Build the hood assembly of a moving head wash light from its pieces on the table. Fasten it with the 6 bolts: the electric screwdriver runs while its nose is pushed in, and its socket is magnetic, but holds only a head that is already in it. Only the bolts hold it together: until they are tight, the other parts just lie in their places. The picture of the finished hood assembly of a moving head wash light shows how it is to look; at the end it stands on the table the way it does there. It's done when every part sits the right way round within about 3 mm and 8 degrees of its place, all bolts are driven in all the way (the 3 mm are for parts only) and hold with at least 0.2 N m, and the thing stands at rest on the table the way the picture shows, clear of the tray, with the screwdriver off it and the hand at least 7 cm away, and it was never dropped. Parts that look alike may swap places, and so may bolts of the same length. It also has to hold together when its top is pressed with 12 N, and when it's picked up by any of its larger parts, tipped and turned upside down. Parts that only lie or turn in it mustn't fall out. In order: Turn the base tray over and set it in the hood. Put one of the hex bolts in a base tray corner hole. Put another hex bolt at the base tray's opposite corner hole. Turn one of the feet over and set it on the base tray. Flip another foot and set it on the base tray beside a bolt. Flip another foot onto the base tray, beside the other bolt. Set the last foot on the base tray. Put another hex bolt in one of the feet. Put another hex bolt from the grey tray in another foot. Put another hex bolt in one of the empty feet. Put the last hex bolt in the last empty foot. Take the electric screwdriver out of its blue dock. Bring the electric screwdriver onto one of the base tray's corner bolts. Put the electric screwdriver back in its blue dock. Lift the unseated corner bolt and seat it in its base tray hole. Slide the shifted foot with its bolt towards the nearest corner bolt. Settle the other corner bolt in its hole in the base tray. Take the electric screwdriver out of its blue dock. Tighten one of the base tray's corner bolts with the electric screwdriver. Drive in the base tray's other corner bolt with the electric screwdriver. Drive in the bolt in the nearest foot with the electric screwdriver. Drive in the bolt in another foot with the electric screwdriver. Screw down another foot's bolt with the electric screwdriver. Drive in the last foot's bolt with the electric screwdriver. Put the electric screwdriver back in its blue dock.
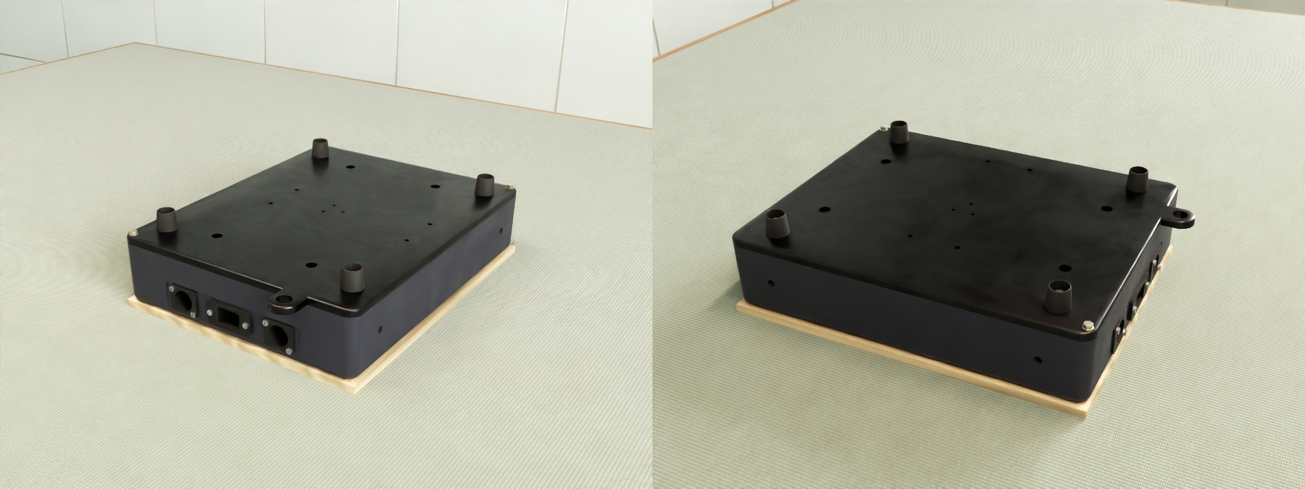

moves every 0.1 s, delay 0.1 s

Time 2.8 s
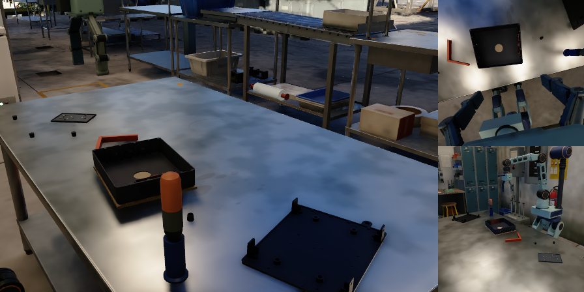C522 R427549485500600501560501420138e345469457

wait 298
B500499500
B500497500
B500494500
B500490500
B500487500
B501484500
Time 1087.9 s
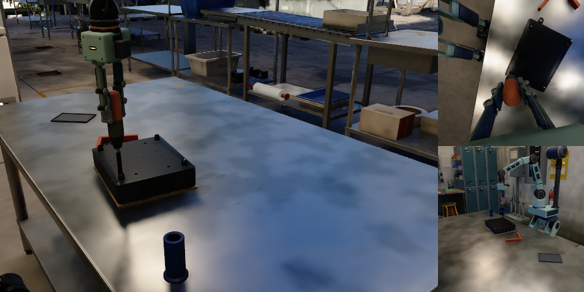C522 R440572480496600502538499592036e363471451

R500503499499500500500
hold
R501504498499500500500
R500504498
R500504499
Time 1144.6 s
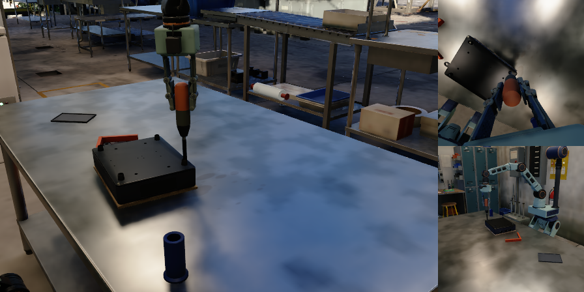C522 R478572501502600503599499486036e394490469

hold
hold
hold
hold
hold
hold
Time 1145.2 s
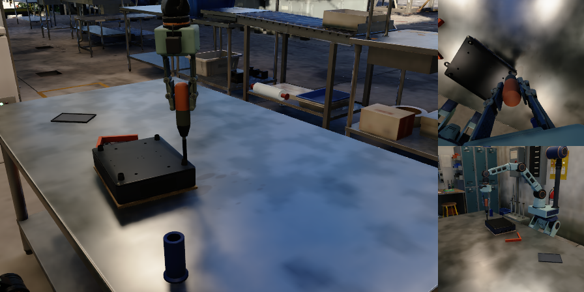C522 R478572501502600503599499486036e394489469

hold
hold
hold
hold
hold
hold
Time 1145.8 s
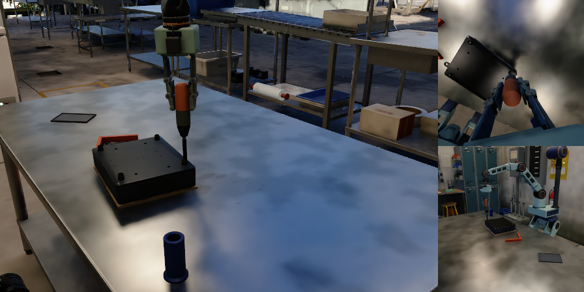C522 R478572501502600503599499486036e394489469

hold
hold
hold
hold
hold
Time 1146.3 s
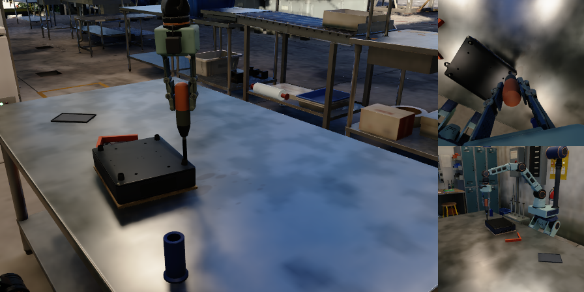C522 R478572501502600504599499486036e394489469

hold
hold
R499506499
R499506499
Re505502492
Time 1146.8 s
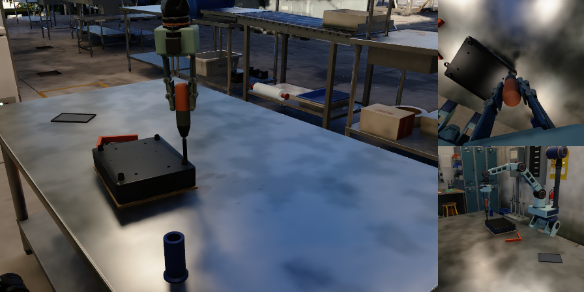C522 R478572501502600504599498486036e394489469

hold
hold
hold
hold
hold
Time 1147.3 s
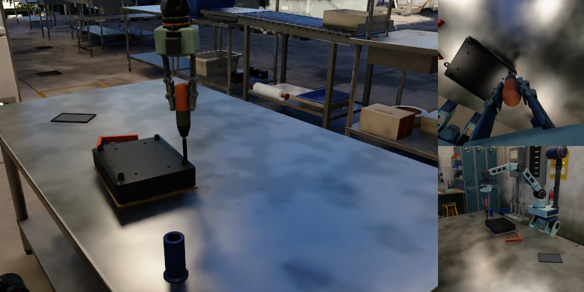C522 R478572501502600504599498486036e395489466

hold
hold
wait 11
R499506499
hold
R498506499
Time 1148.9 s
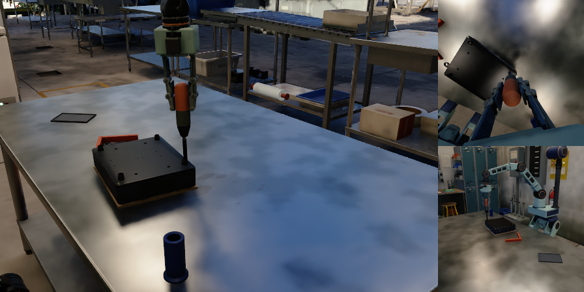C522 R478572501502600504599498486036e395489466

R498506498
hold
hold
hold
R498506498
hold
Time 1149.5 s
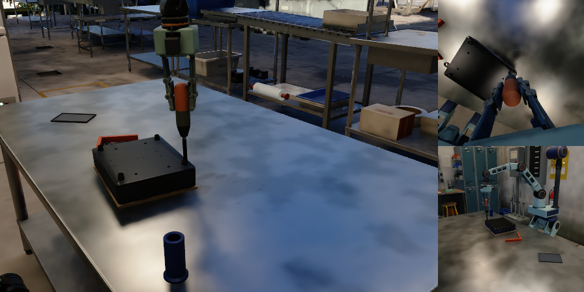C522 R478572500503600504599498486036e394489466

hold
R498507499
R499506500
hold
hold
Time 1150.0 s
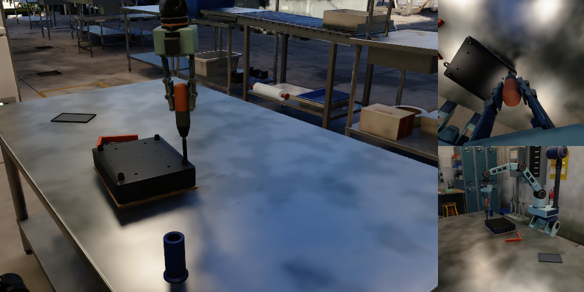C522 R478572500503600504599498486036e394489466

R499506499
hold
hold
hold
hold
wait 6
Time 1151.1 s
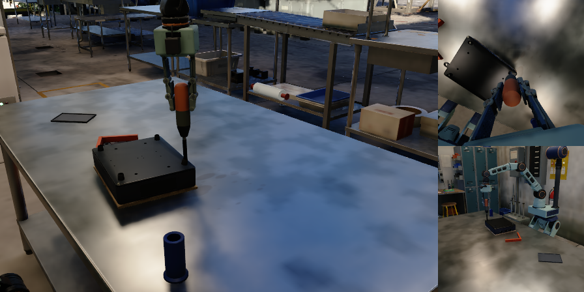C522 R478572500503600504599498486036e395489466

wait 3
R498507499
hold
R498506499
hold
R497506498
hold
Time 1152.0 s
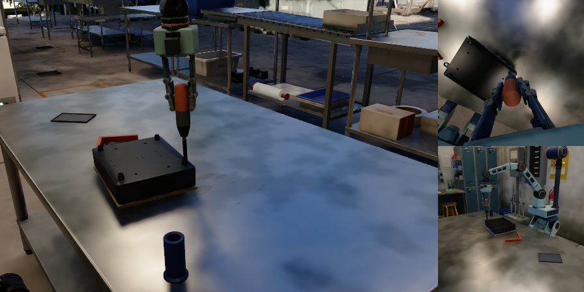C522 R478572500503600504599498486036e394489466

R498506499
hold
R499506500
hold
R500506500
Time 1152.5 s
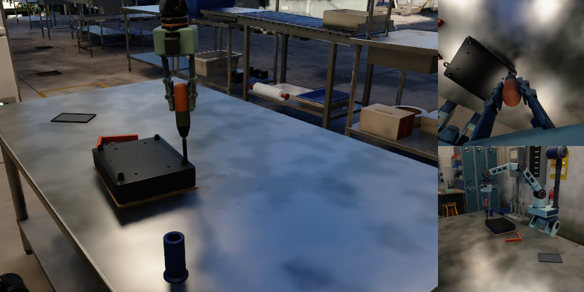C522 R478572500503600504599498486036e394489466

hold
R499506499
hold
hold
hold
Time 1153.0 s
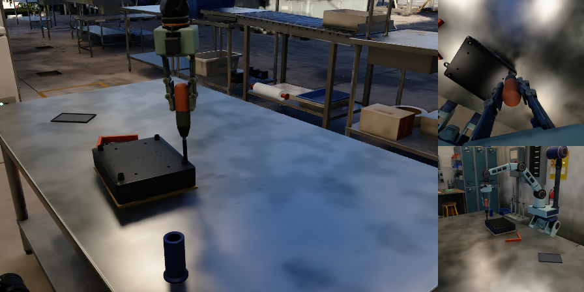C522 R478572500503600504599498486036e395489466

hold
hold
hold
hold
hold
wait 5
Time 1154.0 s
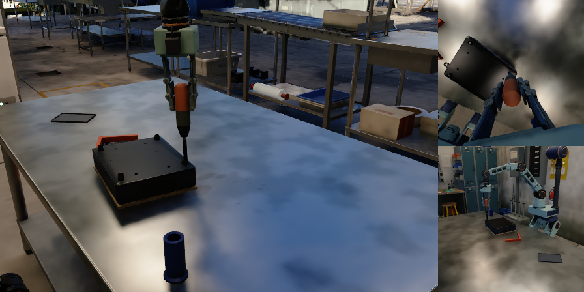C522 R478573500503600504599498486036e395489466

hold
R499505499
R499504499
R499502500
R499501500
R499501500
R499500500
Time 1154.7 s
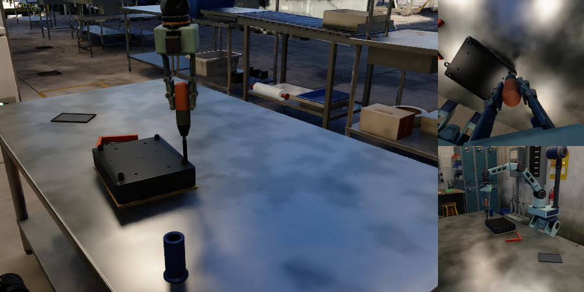C522 R478572501502600504599498486036e395489466

hold
hold
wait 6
R500503499
hold
R500504500
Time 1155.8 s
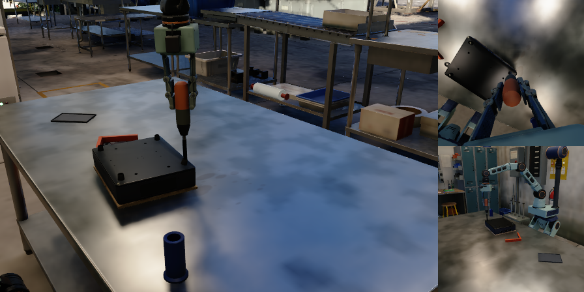C522 R478572501502600504599498486036e395489466

hold
R500504500
hold
hold
R499504500
hold
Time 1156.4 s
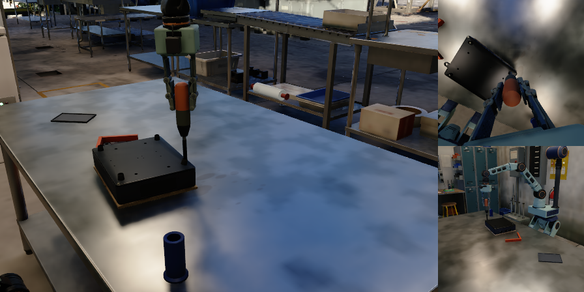C522 R478572501502600504599498486036e395489466

R500504500
hold
R500505499
hold
hold
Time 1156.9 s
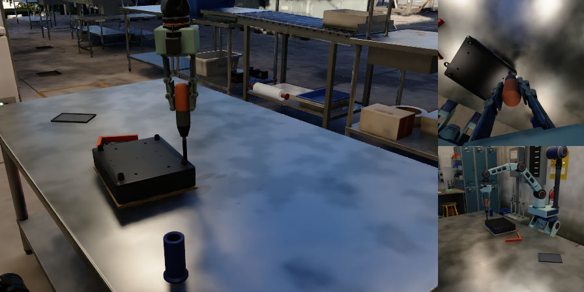C522 R478573501502600504599498486036e395489466

hold
R500505500
hold
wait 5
Re504502496
hold
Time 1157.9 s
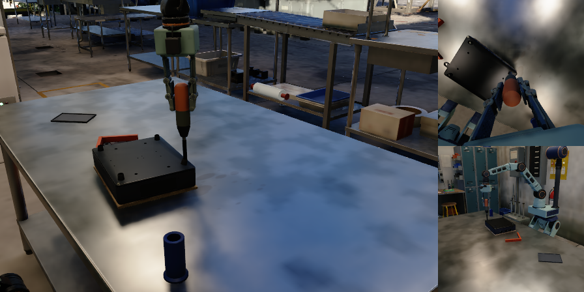C522 R478573501502600504599498486036e395489466

hold
hold
hold
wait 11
R499505500
hold
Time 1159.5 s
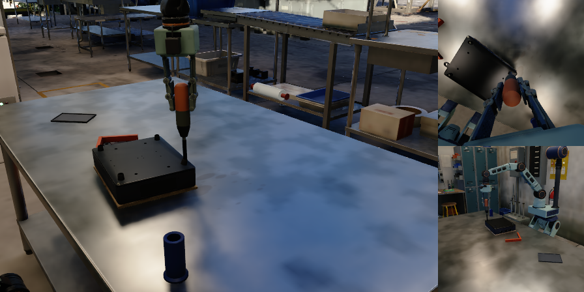C522 R478573501502600504599498486036e395489465

R499505499
hold
R500505499
R501505499
hold
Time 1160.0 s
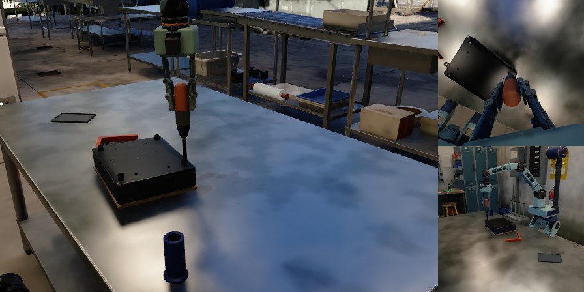C522 R478573500502600504599498486036e395489465

R501505499
R501505500
hold
hold
hold
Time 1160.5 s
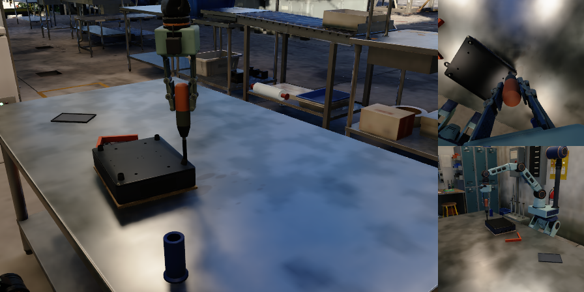C522 R478573500502600504599499486036e396490465

hold
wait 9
R500505501
hold
hold
R499504500
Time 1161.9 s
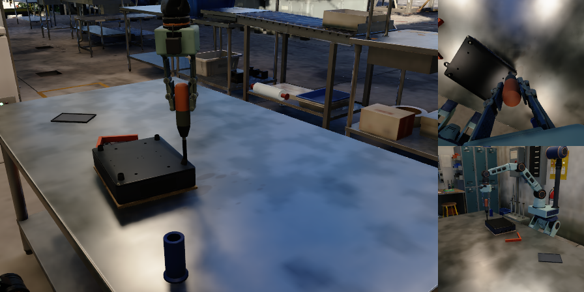C522 R478573501502600503599499486036e396490465

R499505500
R499505500
hold
R501505499
hold
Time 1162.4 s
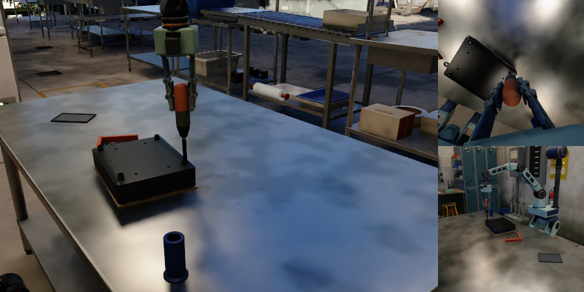C522 R478573501502600503599498486036e395489465

hold
hold
hold
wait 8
R499505500
R498505501
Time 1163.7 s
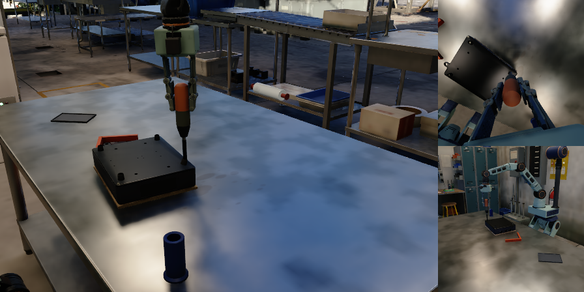C522 R478573501502600504599498486036e396489465

R498505500
hold
hold
R500505498
hold
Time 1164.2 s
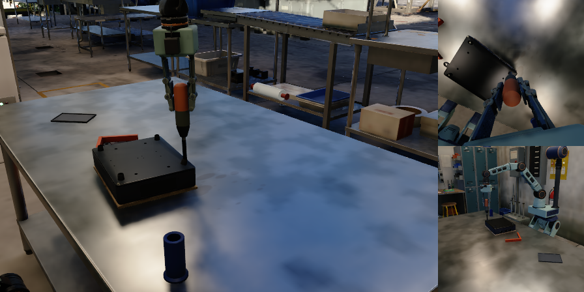C522 R478573501503600504599498486036e395489465

R500505498
hold
R501505499
hold
R502505499
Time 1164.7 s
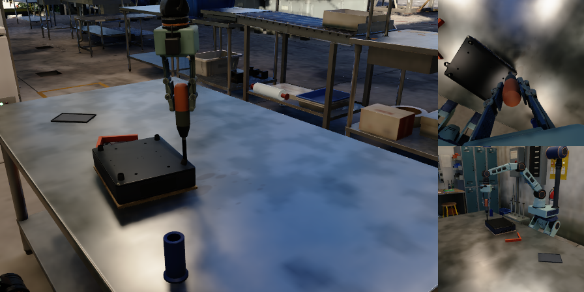C522 R478573500502600504599499486036e395489465

hold
hold
R501505500
hold
hold
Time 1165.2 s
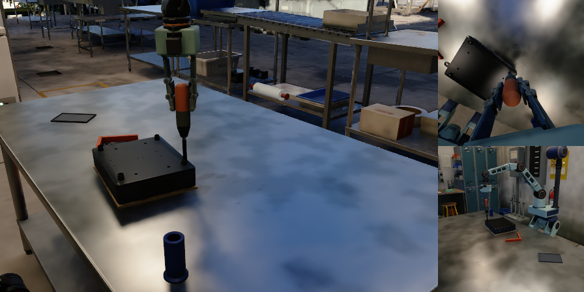C522 R478573500501600504599499486036e396490465

R501505499
hold
hold
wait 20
R501505500
hold
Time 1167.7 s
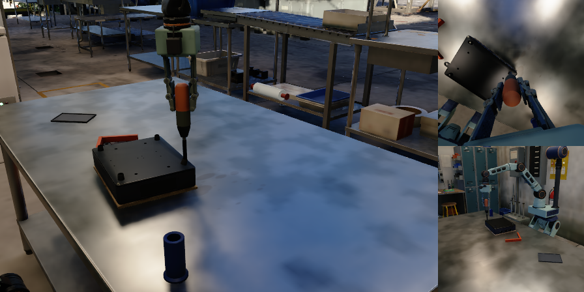C522 R478573500501600504599499486036e396490465

R501505501
hold
R500505501
R500505501
R500504501
